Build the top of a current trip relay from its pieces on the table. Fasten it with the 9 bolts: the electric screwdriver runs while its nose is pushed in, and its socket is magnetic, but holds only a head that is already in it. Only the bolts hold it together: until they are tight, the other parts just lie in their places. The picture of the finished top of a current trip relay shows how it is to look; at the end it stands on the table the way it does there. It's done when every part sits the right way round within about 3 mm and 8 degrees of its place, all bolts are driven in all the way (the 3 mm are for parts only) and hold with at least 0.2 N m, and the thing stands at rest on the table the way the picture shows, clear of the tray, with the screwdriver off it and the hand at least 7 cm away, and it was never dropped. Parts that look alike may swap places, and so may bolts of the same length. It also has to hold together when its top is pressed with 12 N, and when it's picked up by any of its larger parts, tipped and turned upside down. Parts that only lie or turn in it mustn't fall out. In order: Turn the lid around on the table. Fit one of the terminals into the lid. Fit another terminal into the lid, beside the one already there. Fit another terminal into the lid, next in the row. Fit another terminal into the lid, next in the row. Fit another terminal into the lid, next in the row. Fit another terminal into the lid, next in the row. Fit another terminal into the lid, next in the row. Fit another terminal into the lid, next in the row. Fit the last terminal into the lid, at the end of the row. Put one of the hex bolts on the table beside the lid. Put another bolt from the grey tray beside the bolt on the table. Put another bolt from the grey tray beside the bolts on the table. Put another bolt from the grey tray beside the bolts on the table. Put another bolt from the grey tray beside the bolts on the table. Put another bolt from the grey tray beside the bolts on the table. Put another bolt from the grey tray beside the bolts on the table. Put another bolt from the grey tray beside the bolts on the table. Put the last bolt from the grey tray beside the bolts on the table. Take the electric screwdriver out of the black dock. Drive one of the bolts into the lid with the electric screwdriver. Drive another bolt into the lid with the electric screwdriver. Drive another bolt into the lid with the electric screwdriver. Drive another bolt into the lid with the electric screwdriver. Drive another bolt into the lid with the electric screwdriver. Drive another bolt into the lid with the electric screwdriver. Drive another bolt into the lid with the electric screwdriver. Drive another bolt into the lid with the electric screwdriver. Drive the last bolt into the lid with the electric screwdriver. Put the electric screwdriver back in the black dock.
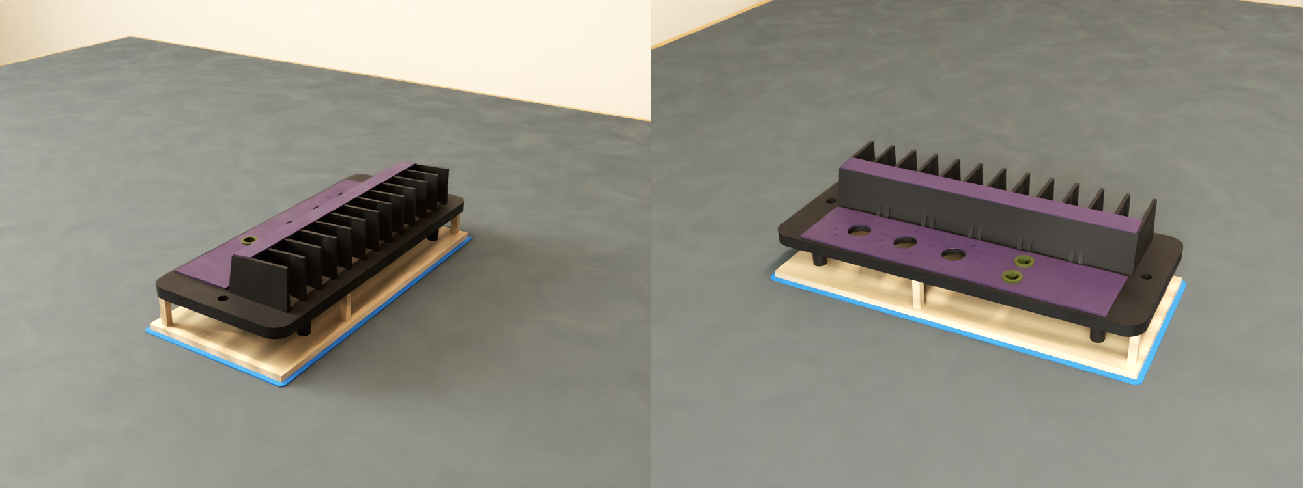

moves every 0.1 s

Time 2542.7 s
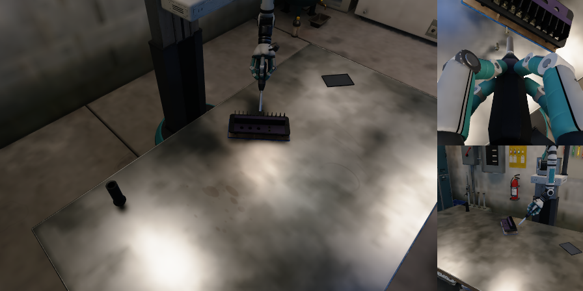C549 R550705532495574433413529539026t500480644i519495644m511518645r486518645l479493644e539558577

R497500495
R495500491
R494501488t499523486
R494501488t499523486
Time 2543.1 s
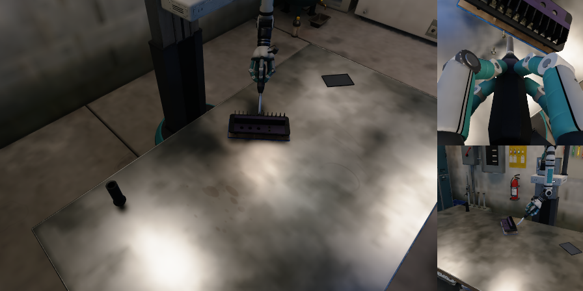C549 R548706527495574433413529540026t500480644i519495644m511518645r486518645l479493645e538559574

R495502490
R496504494t499523485
R497505497t499523485
R499505499t499523485
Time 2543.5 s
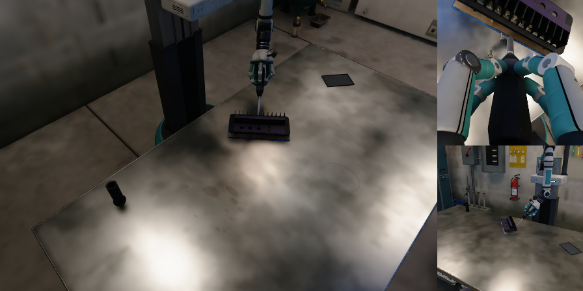C549 R547709525495574433413529539026t500480644i519495644m511518645r486518645l479493645e539561571

R499504501
R500503501
R501501501
R502499501
